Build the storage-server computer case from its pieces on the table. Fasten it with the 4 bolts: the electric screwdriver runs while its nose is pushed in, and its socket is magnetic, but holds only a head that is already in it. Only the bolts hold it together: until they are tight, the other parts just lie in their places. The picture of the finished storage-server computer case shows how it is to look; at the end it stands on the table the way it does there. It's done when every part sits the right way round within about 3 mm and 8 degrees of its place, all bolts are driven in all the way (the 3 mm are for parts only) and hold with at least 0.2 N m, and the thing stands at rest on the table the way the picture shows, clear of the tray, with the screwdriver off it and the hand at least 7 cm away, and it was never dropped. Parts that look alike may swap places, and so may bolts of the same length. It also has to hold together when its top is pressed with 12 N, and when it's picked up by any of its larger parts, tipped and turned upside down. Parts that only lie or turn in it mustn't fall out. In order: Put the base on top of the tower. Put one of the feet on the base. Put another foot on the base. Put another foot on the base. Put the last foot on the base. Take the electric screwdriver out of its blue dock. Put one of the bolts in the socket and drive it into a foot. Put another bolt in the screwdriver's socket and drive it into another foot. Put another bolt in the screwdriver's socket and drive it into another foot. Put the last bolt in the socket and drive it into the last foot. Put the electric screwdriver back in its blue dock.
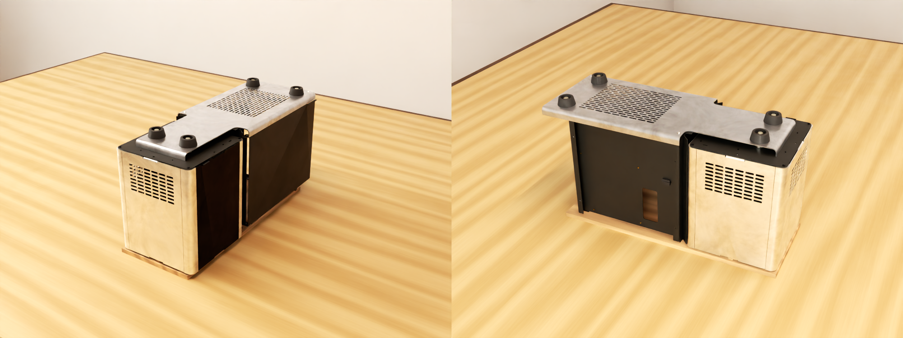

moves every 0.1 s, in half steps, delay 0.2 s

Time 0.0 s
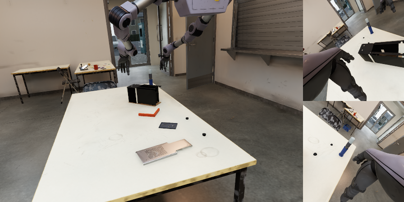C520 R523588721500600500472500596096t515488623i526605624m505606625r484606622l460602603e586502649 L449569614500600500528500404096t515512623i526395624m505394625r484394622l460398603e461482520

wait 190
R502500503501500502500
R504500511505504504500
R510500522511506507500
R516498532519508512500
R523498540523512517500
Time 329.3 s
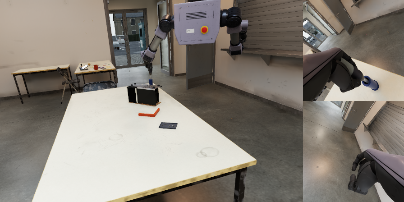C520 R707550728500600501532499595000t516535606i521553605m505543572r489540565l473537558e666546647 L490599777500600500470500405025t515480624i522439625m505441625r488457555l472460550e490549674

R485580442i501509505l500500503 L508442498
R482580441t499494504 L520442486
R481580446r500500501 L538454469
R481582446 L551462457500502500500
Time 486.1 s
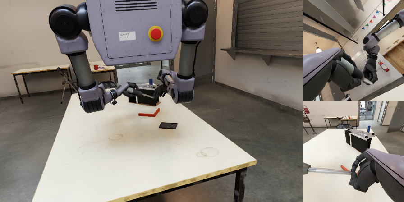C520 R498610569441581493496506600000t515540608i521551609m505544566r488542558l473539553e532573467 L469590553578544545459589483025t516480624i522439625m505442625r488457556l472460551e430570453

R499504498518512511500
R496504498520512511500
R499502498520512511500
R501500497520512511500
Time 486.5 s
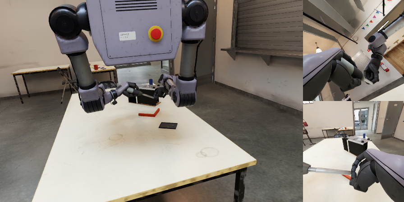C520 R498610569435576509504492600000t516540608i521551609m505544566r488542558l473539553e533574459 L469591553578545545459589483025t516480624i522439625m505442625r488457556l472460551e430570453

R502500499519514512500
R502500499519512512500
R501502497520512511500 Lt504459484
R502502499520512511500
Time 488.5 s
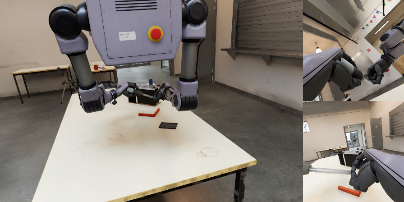C520 R497610569428558539524468592000t516540608i521551609m505544567r488542559l473539554e533575449 L469591553578545545459589483025t515480624i522439625m505442625r488457556l472460551e430570453

R512508509i500499499m500500501
R514508508
R510506506
R504504502
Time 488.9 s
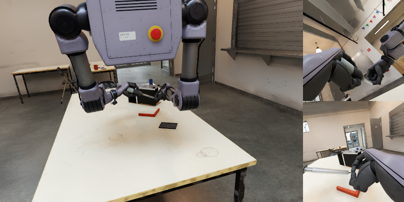C520 R499611571428558539524468592000t516540608i521551608m505544568r489541561l473538555e535575451 L469591553578544545459589483025t515480624i522439625m505442625r488457556l472460551e430570453

R500500500l500500501
hold
hold
hold
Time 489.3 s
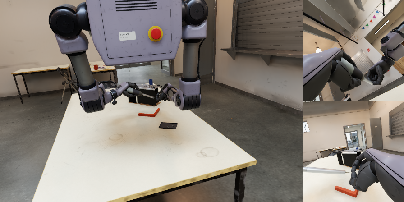C520 R501612571428558539524468592000t516541608i521551608m505544569r489541561l473538555e536575451 L469591553578545545459589483025t515480624i522439625m505442625r488457556l472460551e430570453

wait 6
R498500501
R497500499
hold
hold
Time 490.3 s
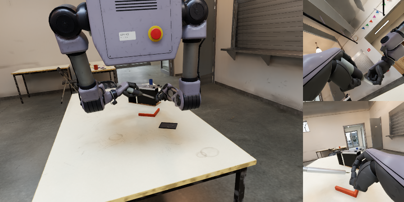C520 R500612571429558539524468592000t516541608i521551608m505544569r489541561l473538556e536575451 L469591553578545545459589483025t515480624i522439625m505442625r488457556l472460551e430570453

hold
hold
hold
hold
hold
Lt505459484
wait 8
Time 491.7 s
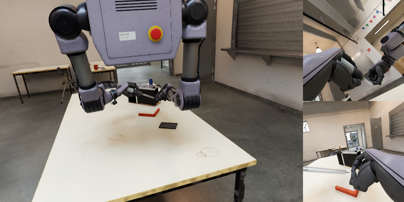C520 R500612571429558539524468592000t516541608i521551608m505544569r489541561l473538556e536575451 L469591553578545545459589483025t515480624i522439625m505442625r488457556l472460551e430570453

hold
hold
hold
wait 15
R504502502 L493500508499498503500
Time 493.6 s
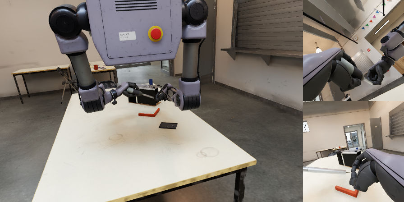C520 R500612571429558539524468592000t516541608i521551608m505544569r489541561l473538556e536575451 L469591553578545545459589483025t515480624i522439625m505442625r488457556l472460551e430570453

R507504505 L483502523496492505500
R514500508498500497500 L468498544493484508500
R518490508496498493500 L450492566490476515500t506459484
R521478504495494487500 L439486579488472519500
R523464500493494483500 L442482580485470518500
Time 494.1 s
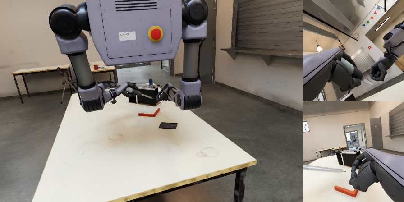C520 R502613572429559539524468592000t516541608i521551608m505544569r489541561l473538556e537575452 L466591558573548548457587478025t515480624i522439625m505442625r488457556l472460551e429570455

R526460497492494482500 L446478575485468518500
R528462496491494480500 L454476568484468516500
R530464496491494480500 L460474562484468516500
R530466496491494480500 L464472558483470514500
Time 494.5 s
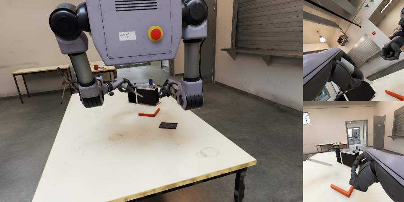C520 R507606572434568533517471594000t516541608i521551608m505544569r489541561l473538556e540575452 L453589575556562555453578460024t516480624i522439625m505442625r488457556l472460551e428567462

R528468496492492482500 L462472550480470514500
R528466496492492482500 L458470543480468514500t504459484
R531464498491494480500 L457466538480468514500
R535466496492494479500 L459468533479468512500
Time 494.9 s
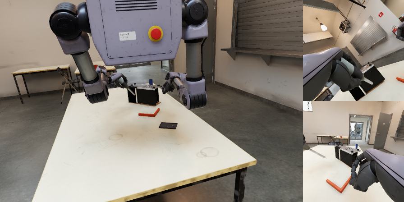C520 R513600570443578526509475596000t516541608i521551608m505544569r489541561l473538556e544575453 L446584586539572557455569443024t516480624i522439625m505442625r488457556l472460551e432564468

R535468496492492479500 L460466530478468510500
R534470494492492479500 L459468526479468508500
R531470494493494481500 L461470520479468508500
R530468492493494481500 L462468517476468507500
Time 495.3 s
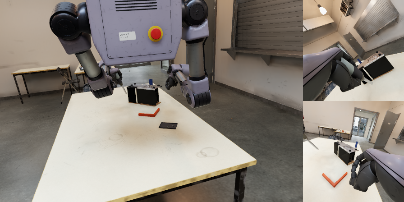C520 R521593569455588517500481598000t516541608i521551608m505544569r489541561l473538556e549574457 L435578594518584550466553423024t515480624i522439625m505442625r488457556l472460551e437559475

R530470492493492481500 L464468514477470504500
R531470494492492479500 L461464513477470504500
R531472494492494479500 L461464509476470502500
R531470494493494481500 L461462504478468501500
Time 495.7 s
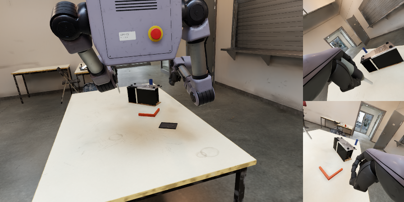C520 R528587567468594511493486599000t516541608i521551608m505544569r489541561l473538556e554573461 L426572597505592539483539409024t515479624i522439625m505442625r488457556l472460551e440554482

R533470493495492480500 L459462501477468500500
R533470493494492478500 L457464502476470498500
R529468495494494478500 L449464504476470498500
R527470494495494480500 L445466501477470497500t506459484
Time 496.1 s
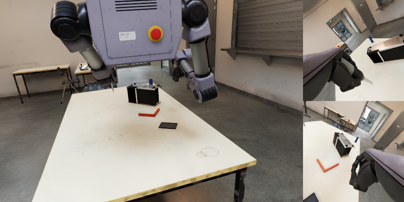C520 R535581565481598506487492599000t516541608i521551608m505544569r489541561l473538556e559571466 L418565598498597523504523403024t515479624i522439625m505442625r488457556l472460551e439547489

R524474493494494482500 L448474498482472497500
R518482494495496487500 L460486498486480496500
R511486496498498492500 L474494499492488498500
R503494498500498496500 L488496500
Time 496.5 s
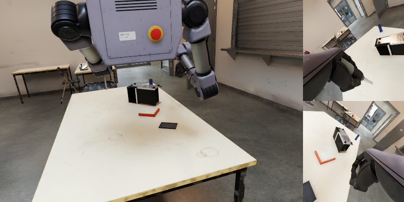C520 R542575563496600501481498598000t516541608i521551608m505544569r489541561l473538556e561569470 L407559598497600507525507403024t515479624i522438625m505442625r488457556l472460551e433538497

hold
L500498500
hold
hold
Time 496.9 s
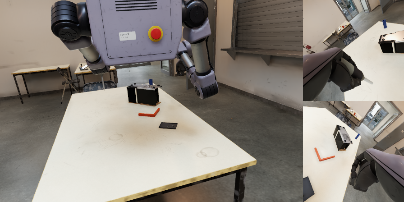C520 R543573562500600500480500598000t516541608i521551608m505544569r489541561l473538556e561569472 L404558597498600503530504405024t515479624i522438625m505442625r488457556l472460551e431536499

hold
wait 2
Lt505459484 B502494499
B505485496
B509473494
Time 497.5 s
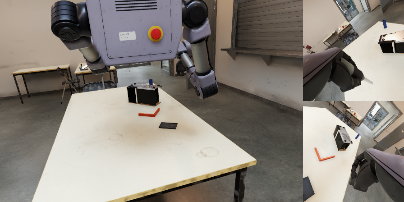C520 R543573563500600500480500598000t516541608i521551608m505544569r489541561l473538556e561569472 L404558597498600503530504405024t515479624i522438625m505442625r488457556l472460551e431536499

B512463491
B515453489
B516446487
B518440486
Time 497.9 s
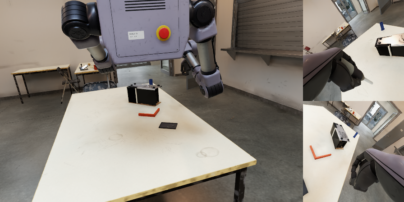C520 R554573567500600500482500598000t516541608i521551608m505544569r489541561l473538556e570569476 L415558604498600503528504404024t515479624i522438625m505442625r488457556l472460551e441536505

B520436485
B520436485
B520436485
B519439486
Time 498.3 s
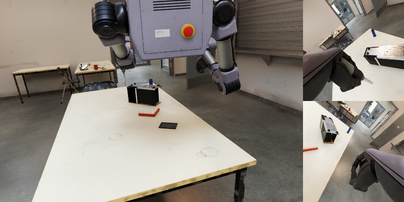C520 R583573576500600501486499599000t516541608i521551608m505544569r489541561l473538556e595569484 L446558619498600503525504403024t515479624i522438625m505442625r488457556l472460551e467536519

B518442487
B516449488
B513458490
B510468492
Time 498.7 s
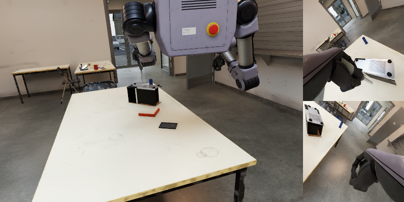C520 R614573585500600501490499599000t516541608i521551608m505544569r489541561l473538556e622569493 L478558633498600503520504402024t515479624i522438625m505442625r488457556l472460551e495536532

B507478495
B504488497
hold
hold
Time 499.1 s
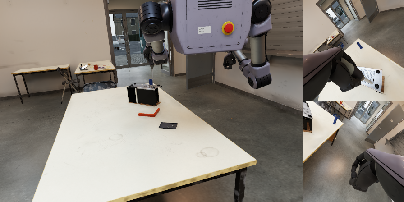C520 R631573589500600500492500600000t516541608i521551608m505544569r489541561l473538556e637569497 L497558641498600503518504402024t515479624i522438625m505442625r488457556l472460551e512536540

hold
hold
hold
hold
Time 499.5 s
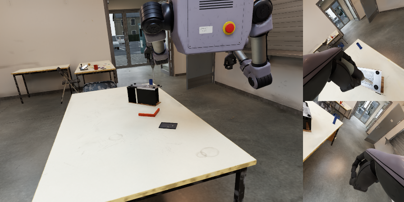C520 R632573589500600500492500600000t516541608i521551608m505544569r489541561l473538556e638569497 L497558641498600504518504402024t515479624i522438625m505442625r488457556l472460551e512536540

hold
hold
hold
hold
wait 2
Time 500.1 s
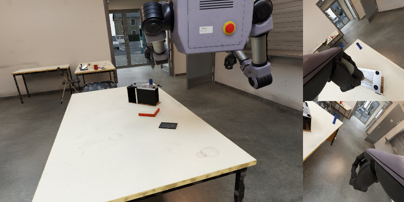C520 R632573589500600500492500600000t516541608i521551608m505544569r489541561l473538556e638569497 L498558641498600504518504402024t515479624i522438625m505442625r488457556l472460551e512536540

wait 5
L497510499
L494528497
L493540495
L495538496
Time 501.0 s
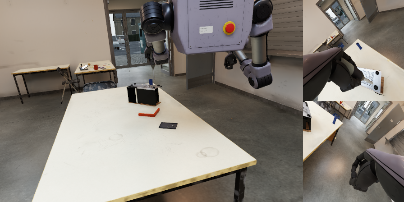C520 R632573589500600500492500600000t516541608i521551608m505544569r489541561l473538556e638569497 L497559641498600504518504402024t515479624i522438625m505442625r488457556l472460551e512536540

L497528499
Lt504459484
hold
hold
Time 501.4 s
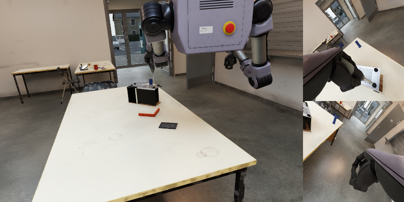C520 R632573589500600500492500600000t516541608i521551608m505544569r489541561l473538556e638569497 L496566640498600503518504402024t515479624i522438625m505442625r488457556l472460551e512539538

Lm500516491
Lt506459484
hold
hold
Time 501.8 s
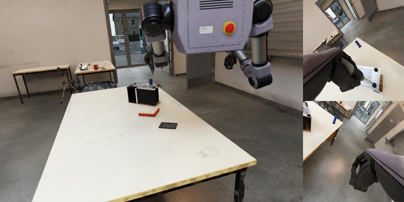C520 R632573589500600500492500600000t516541608i521551608m505544569r489541561l473538556e638569497 L496567641498600504518504402024t514479624i522438625m505441626r488457556l472460551e512540538

hold
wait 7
Lt507459484
hold
hold
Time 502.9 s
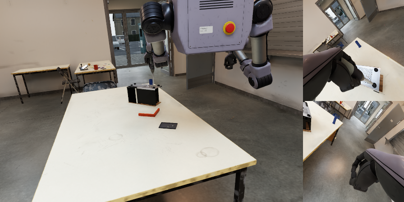C520 R632573589500600500492500600000t516541608i521551608m505544569r489541561l473538556e638569497 L496567641498600504518504402024t514479624i522438625m505442625r488457556l472460551e512540538

hold
Lt505459484
hold
hold
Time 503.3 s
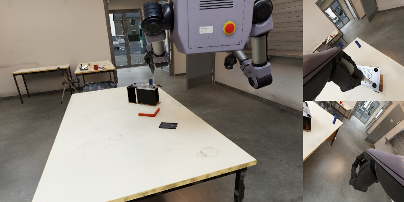C520 R632573589500600500492500600000t516541608i521551608m505544569r489541561l473538556e638569497 L496567641498600504518504402024t516479624i522438625m505442625r488457556l472460551e512540538

hold
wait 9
Lt504459484
hold
hold
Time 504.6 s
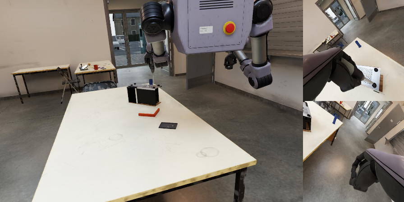C520 R632573589500600500492500600000t516541608i521551608m505544569r489541561l473538556e638569497 L496567641498600504518504402024t516479624i522438625m505442625r488457556l472460551e512540538

hold
hold
hold
Lt506459484
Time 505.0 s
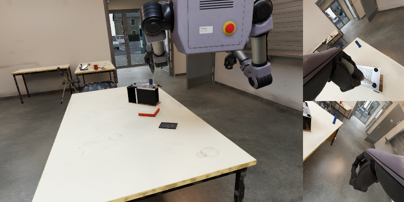C520 R632573589500600500492500600000t516541608i521551608m505544569r489541561l473538556e638569497 L496567641498600504518504402024t515479624i522438625m505442625r488457556l472460551e512540538

hold
hold
hold
hold
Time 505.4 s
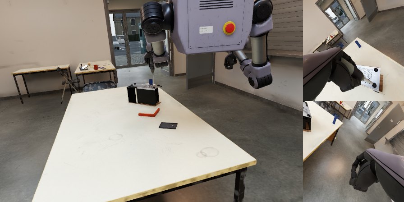C520 R632573589500600500492500600000t516541608i521551608m505544569r489541561l473538556e638569497 L496567641498600504518504402024t515479624i522438625m505442625r488457556l472460551e512540538

hold
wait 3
L499502498
L498504497
L499508498
